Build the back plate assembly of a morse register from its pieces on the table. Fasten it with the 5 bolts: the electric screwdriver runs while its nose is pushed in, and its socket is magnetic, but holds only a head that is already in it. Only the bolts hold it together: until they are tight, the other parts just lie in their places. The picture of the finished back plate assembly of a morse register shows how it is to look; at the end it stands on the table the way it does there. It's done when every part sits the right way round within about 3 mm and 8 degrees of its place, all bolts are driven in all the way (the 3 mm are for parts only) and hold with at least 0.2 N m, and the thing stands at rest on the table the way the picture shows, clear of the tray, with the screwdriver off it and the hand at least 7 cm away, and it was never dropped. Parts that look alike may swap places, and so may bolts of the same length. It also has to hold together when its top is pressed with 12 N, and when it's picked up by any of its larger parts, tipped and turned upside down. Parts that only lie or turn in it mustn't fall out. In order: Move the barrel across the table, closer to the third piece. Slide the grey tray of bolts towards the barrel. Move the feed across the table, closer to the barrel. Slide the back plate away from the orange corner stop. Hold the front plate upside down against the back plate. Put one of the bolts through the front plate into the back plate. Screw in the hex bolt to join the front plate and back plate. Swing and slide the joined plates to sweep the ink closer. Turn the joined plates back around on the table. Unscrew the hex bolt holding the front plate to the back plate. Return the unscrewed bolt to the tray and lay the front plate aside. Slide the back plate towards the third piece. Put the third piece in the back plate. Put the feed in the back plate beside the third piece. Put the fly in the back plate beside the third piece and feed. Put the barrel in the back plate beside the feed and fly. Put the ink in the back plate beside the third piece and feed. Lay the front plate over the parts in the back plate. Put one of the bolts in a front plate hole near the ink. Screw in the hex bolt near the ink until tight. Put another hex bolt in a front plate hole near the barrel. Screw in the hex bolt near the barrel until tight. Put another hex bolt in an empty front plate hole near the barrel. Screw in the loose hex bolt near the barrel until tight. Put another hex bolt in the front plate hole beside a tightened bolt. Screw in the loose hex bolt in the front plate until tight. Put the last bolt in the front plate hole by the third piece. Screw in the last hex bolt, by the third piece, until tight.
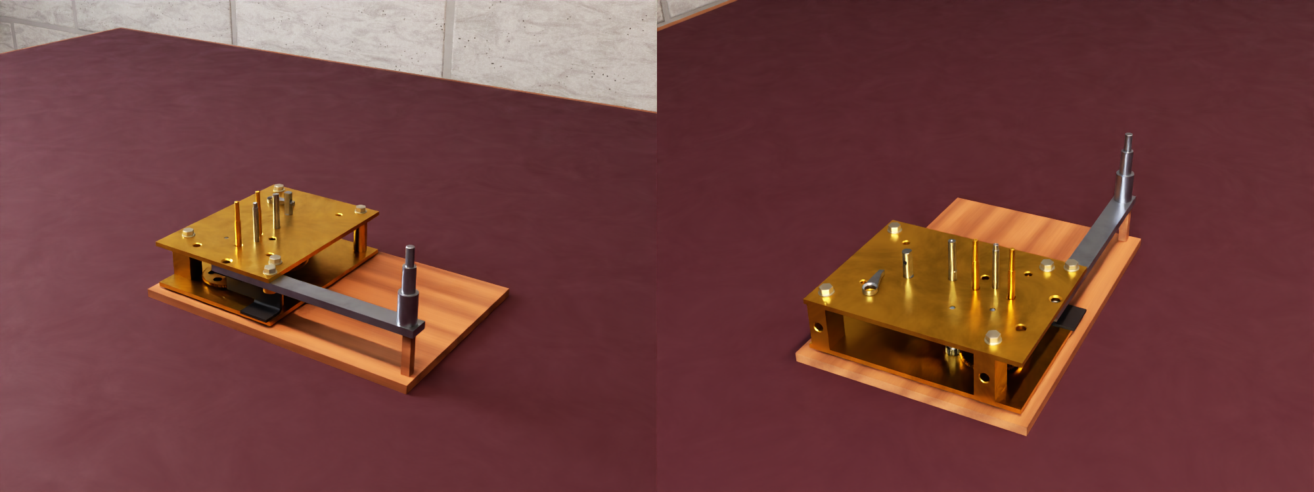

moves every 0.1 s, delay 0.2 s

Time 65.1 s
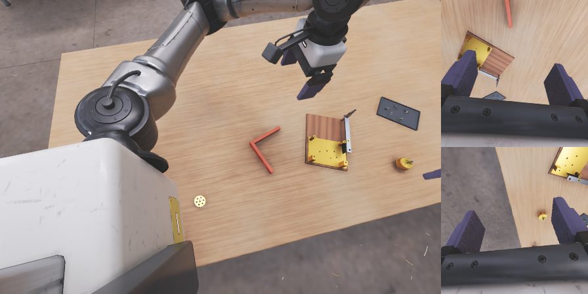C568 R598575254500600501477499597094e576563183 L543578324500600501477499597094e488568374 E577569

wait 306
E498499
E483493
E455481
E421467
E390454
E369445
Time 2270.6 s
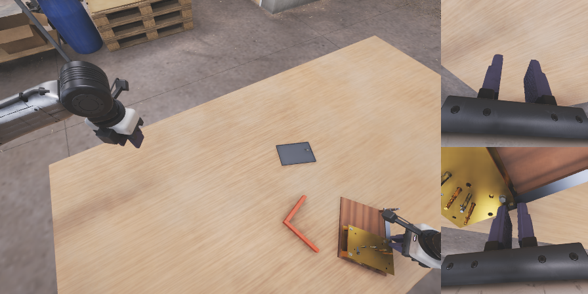C562 R637654246505600499549499587012e648559182 L437600308500600501599500485032e368562267 E502562

R500500506500453500500e501502502
R499500506499453500500
R498500507500453500500
R497501505500453500500
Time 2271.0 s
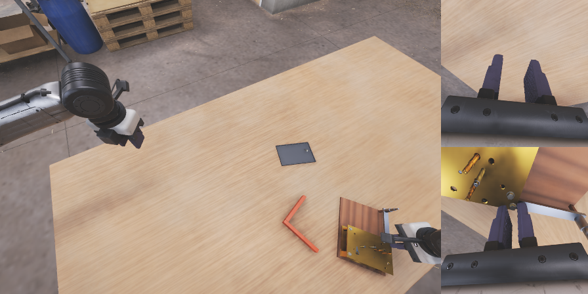C562 R637655249504600502481499598012e648560184 L437601308500600501599500485032e368563267 E502562

R496500504500453500497
R497500503500465500497
R499500502500484500505
hold
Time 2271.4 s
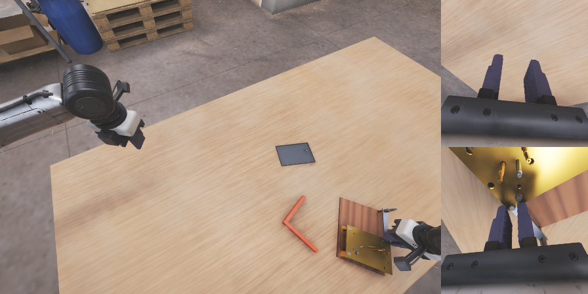C562 R636655251502600504424499565012e648560186 L437602308500600501599500485032e368563267 E502562

hold
hold
R499500500500500500497
hold
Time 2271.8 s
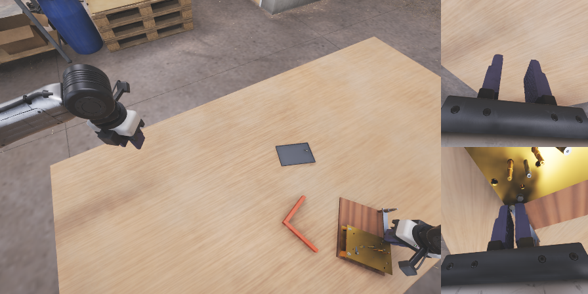C562 R636655251502600504419499559007e648560186 L437602308500600501599500485032e368563267 E502562

hold
R501500499500515500500e499503496
R503500496500539500500
R504499493500554500500
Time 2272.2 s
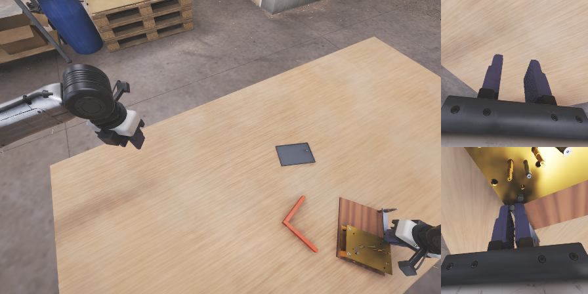C562 R636655251502600504420500561006e648559186 L437601308500600501599500485032e368562267 E502562

R503499493500559500500
R501499492500560500500
R499500491500559500500e499502494
R498500492500559500500
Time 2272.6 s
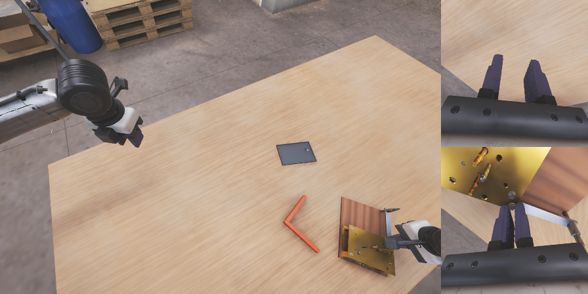C562 R637653249505600501486499599006e648558184 L437599308500600501599500485032e368562267 E502562

R496499493500559500506
R496499495500544500500
R498499498500520500500
hold
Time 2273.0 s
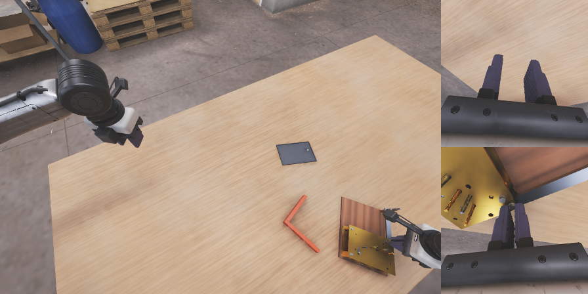C562 R637653246504600498565499576007e648558183 L437599308500600501599500485032e368562267 E502562

hold
R501500502500485500500
R503500504500461500500e501502501
R504500506500446500500
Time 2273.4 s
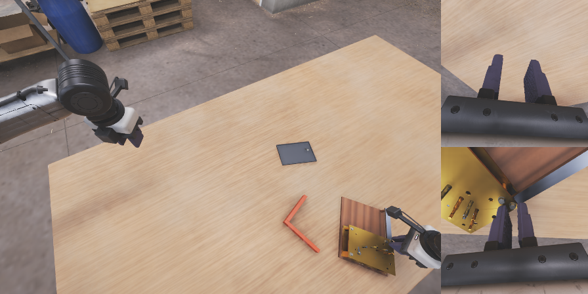C562 R636653246504600498570499571012e647558182 L437599308500600501599500485032e368562267 E502562

R503500508500441500500
R501501507499441500500
R499500507500441500500e500501503
R497500507500441500500
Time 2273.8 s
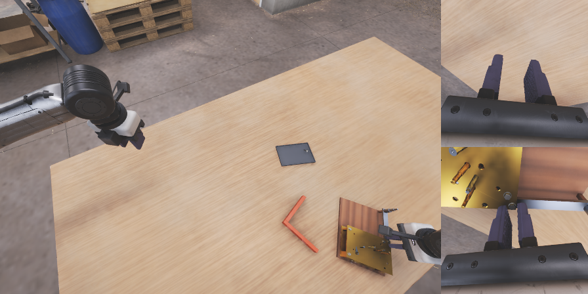C562 R637655248505600501500499600012e648560183 L437602308500600500599500485032e368563267 E502562

R496500506500441500497
R497500505500456500497
R498500503500480500505
R499500501500495500505
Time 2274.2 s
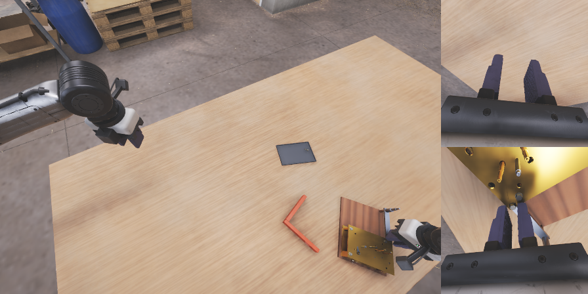C562 R636654251503600504425499566012e648558185 L437600308500600501599500485032e368562267 E502562

R500500500500500500505
hold
hold
R502500498500515500500
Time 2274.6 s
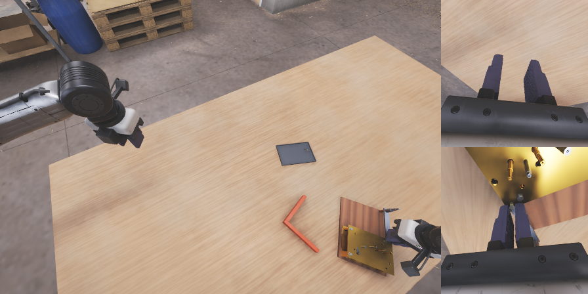C562 R636654251502600504419499559007e648558186 L437600308500600501599500485032e368562267 E502562

R504500496500538500500e499502495
R504500494500554500500
R503500493500559500500
R501500492500559500500
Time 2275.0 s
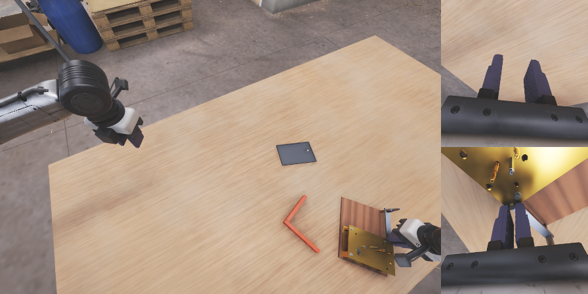C562 R637653250503600503445499584007e648557185 L437599308500600501599500485032e368561267 E502562

R500500492500559500500e500502495
R498500493500559500500
R496500494500558500514
R497500495500543500505
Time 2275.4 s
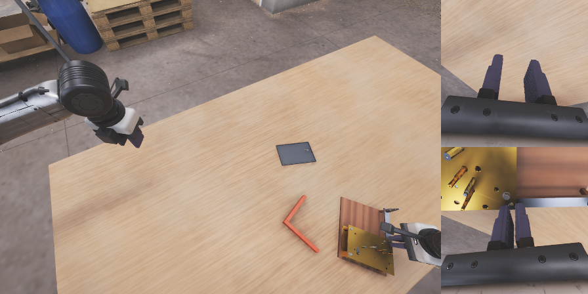C562 R637655247505600500530499596007e648560183 L437600308500600501599500485032e368563267 E502562

R498500498500521500500
hold
hold
R502500502500484500496
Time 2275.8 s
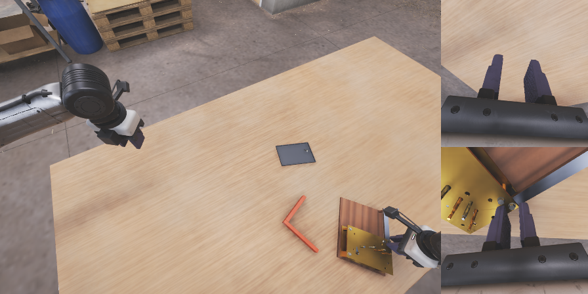C562 R637655246504600497572499569020e648560182 L437601308500600501599500485032e368562267 E502562

R503500505500461500497e500501501
R503500507500446500500
R502499507500441500500
R501499507500441500500
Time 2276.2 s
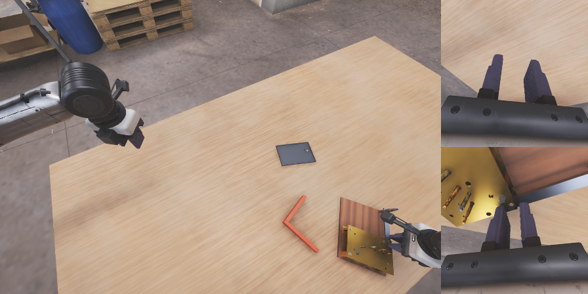C562 R637654247505600499542499591017e648559183 L437600308500600501599500485032e368561267 E502562

R499500507500441500500
R497500507500441500500e501502503
R496500507500441500497
R497500505500456500497
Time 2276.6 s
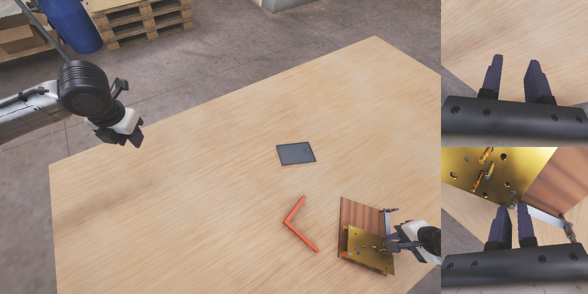C562 R637654250504600503458499591012e648558185 L437600308500600501599500485032e368562267 E502562

R498501501499480500497
hold
hold
R502499499500515500500
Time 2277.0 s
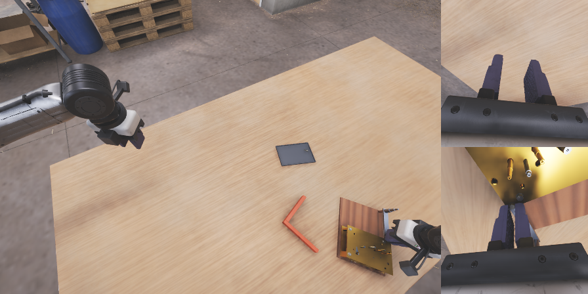C562 R636655251502600504419499559006e648560186 L437601308500600501599500485032e368562267 E502562

R504499496500539500500
R504499494500554500500e499502494
R503499493500558500500
R502499492500559500500
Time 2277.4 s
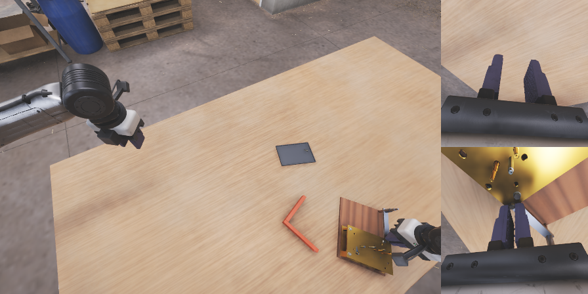C562 R637655250503600503446499584006e648559185 L437601308500600501599500485032e368562267 E502562

R500500492500559500500
R498500493500559500500
R497499493500559500506e499503495
R497499495500544500500
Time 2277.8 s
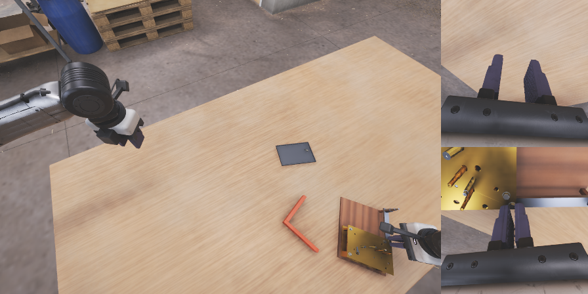C562 R638654247505600500529499596006e648559183 L437600308500600501599500485032e368562267 E502562

R499499498500520500500
R500500500500505500500
hold
hold
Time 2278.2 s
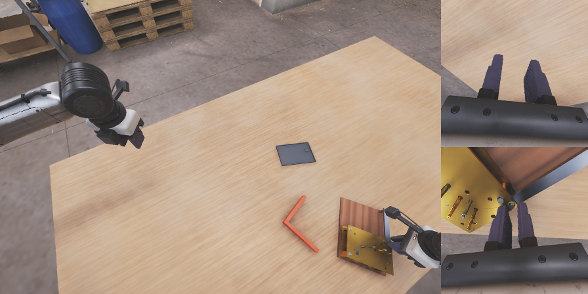C562 R637654245504600497572499569012e647560182 L437601308500600501599500485032e368562267 E502562

hold
hold
hold
hold
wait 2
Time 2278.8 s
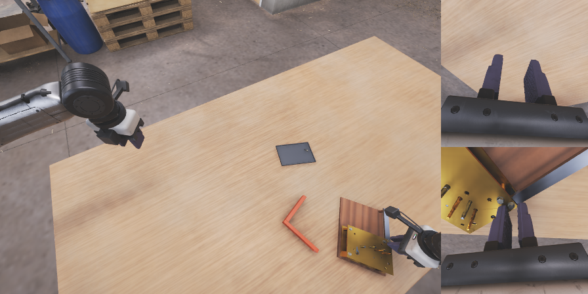C562 R637654246504600498572499569012e648560182 L437601308500600501599500485032e368562267 E502562

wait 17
R500500500500494500500
R501500502500477500500
R502500504500461500500
R503500506500454500500
R502500506500453500500e500501502
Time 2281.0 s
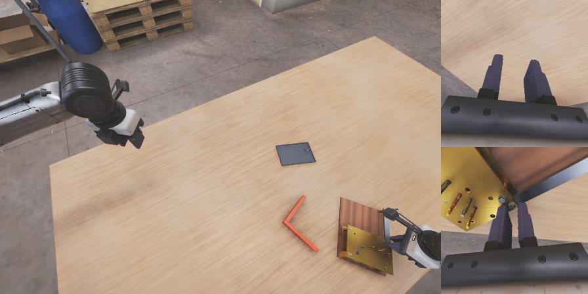C562 R637654246504600498561499579012e648560182 L437601308500600501599500485032e368562267 E502562

R501500506500453500500
R499500506500453500500
R499500506500453500500
R498501507500453500500
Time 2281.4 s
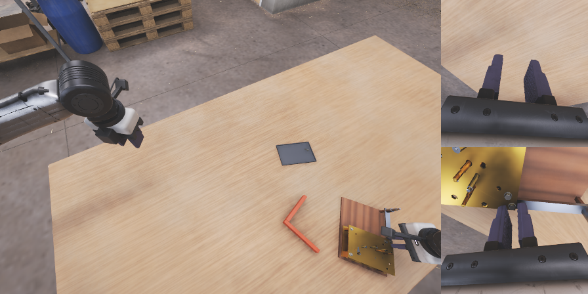C562 R637653248504600501497499600012e648558184 L437599308500600500599500485032e368562267 E502562

R497500505500453500500
R496500504500458500497e501502501
R498500502500476500505
hold
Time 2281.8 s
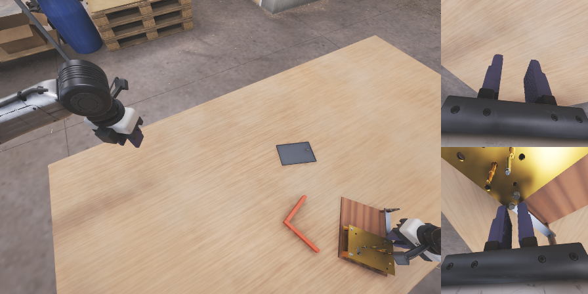C562 R636653251503600504433499575012e648557185 L437599308500600501599500485032e368562267 E502562

R500501500500499500505
hold
hold
R500500499500507500500
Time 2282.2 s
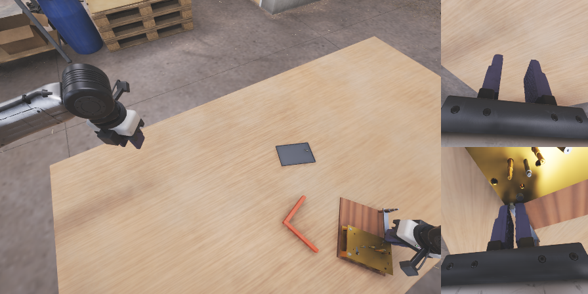C562 R636655251502600504419499559007e648560185 L437601308500600501599500485032e368562267 E502562

R502500497500529500500
R504501494500549500500
R503500493500558500500
R502500492500559500500e499502495
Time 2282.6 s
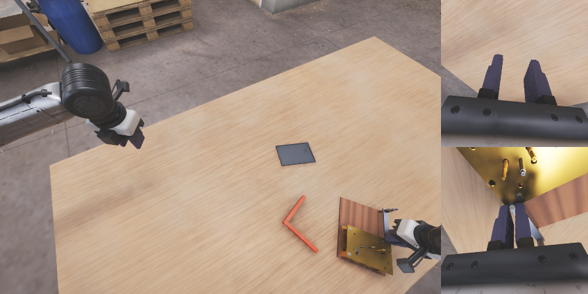C562 R636655251503600504431499572007e648560185 L437601308500600501599500485032e368562267 E502562

R501500492500559500500
R499500492500559501500
R497500492500559500500
R497500494500552500514e499502496
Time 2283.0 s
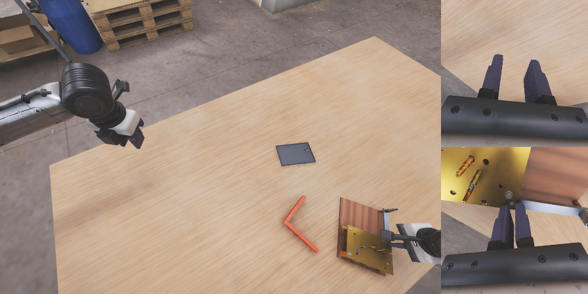C562 R638655248505600501510499600007e648560183 L437601308500600501599500485032e368562267 E502562

R498500497500530500505
hold
hold
hold
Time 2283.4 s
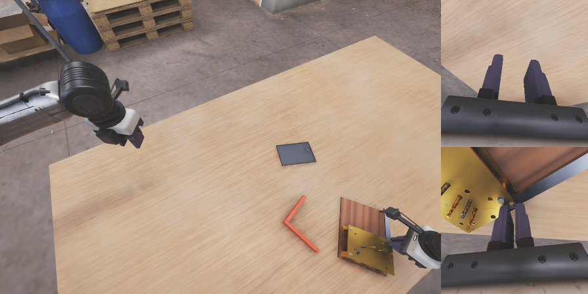C562 R637654245504600498571499570007e647559182 L437600308500600500599500485032e368562267 E502562

hold
R500500500500493500500
R502500503500471500500
R503500506500451500500
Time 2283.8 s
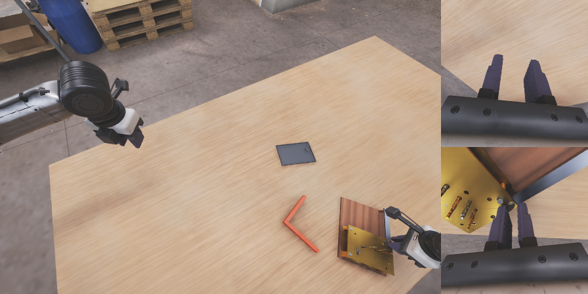C562 R637654245504600498572499570012e647559182 L437600308500600501599500485032e368562267 E502562

R503500508500443500500e501501503
R501500508500441500500
R499500508500441500500
R498500507500441500500
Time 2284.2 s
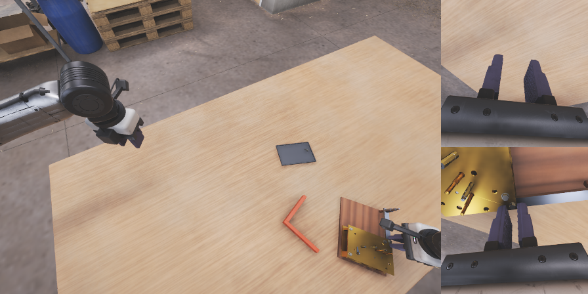C562 R637654247505600500520499598012e648559183 L437600308500600501599500485032e368562267 E502562

R496499507500441500500
R496500505500448500497e500501502
R497500503500470500497
R499500500500490500497
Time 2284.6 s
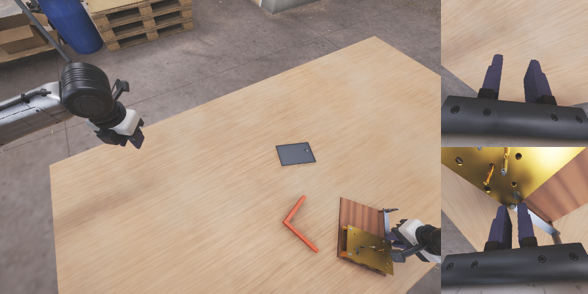C562 R636654250503600504437499578012e648559185 L437601308500600501599500485032e368562267 E502562

R500499500500499500497
R500500500500501500497
hold
R501500499500507500500
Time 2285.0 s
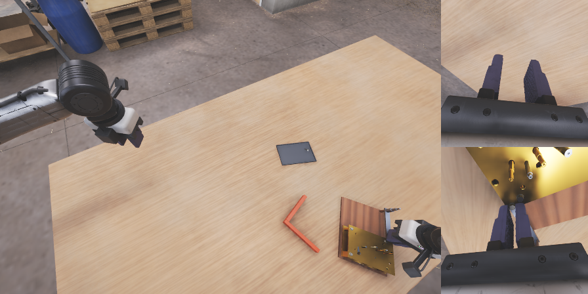C562 R636653251502600504419499558008e648558185 L437599308500600501599500485032e368562267 E502562

R502500497500529500500
R504500495500549500500
R503500494500557500500
R502500493500559500500e499503496
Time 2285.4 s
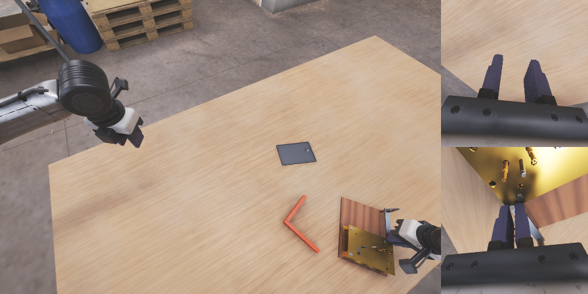C562 R636653251503600504431499572006e648558185 L437599308500600501599500485032e368562267 E502562

R501500492500559500500
R499500492500559500500
R497500493500559500500
R497500494500552500506e500503496
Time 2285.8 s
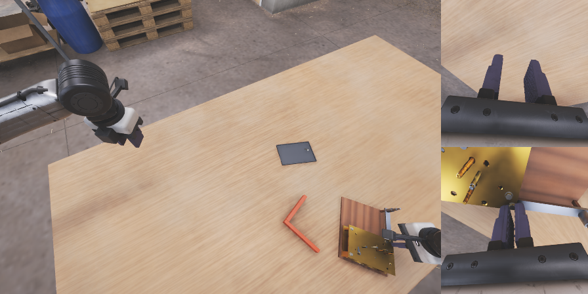C562 R637653248505600501510499600006e648558183 L437599308500600501599500485032e368562267 E502562

R498500496500530500500
R499500499500510500500
hold
R501500501500492500500
